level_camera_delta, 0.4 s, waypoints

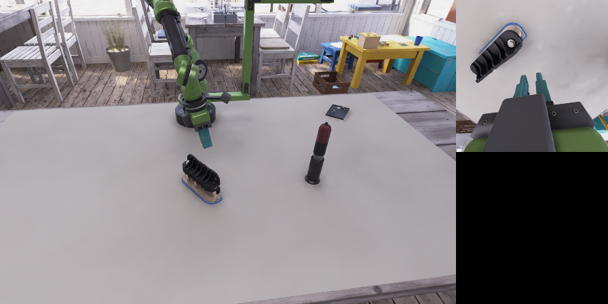R -62 490 716, 19 98 5, -29 1 96, 19. Camera 604, 1 60 80, 100 -1 0

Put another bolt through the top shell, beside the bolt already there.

R616500586503492495501
